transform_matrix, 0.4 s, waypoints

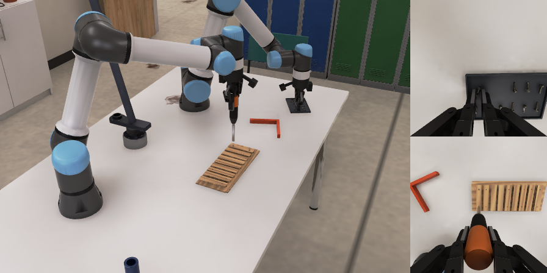R 392 135 218, 2 1 -100, -2 -100 -1, 33. L 534 576 28, 0 1 -100, -45 89 1, 8. Camera 1014 -1300 1013, -40 76 -52, 89 45 -2
right matrix: 1.000 -0.017 0.020 0.392 -0.017 -1.000 0.015 0.135 0.019 -0.015 -1.000 0.218; gripper: 0.033
left matrix: -0.893 -0.450 0.001 0.534 -0.450 0.893 0.007 0.576 -0.004 0.006 -1.000 0.028; gripper: 0.008

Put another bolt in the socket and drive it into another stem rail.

right matrix: 1.000 -0.017 0.021 0.392 -0.017 -1.000 0.014 0.135 0.020 -0.014 -1.000 0.218; gripper: 0.015
left matrix: -0.893 -0.450 0.001 0.532 -0.450 0.893 0.009 0.576 -0.005 0.007 -1.000 0.028; gripper: 0.009
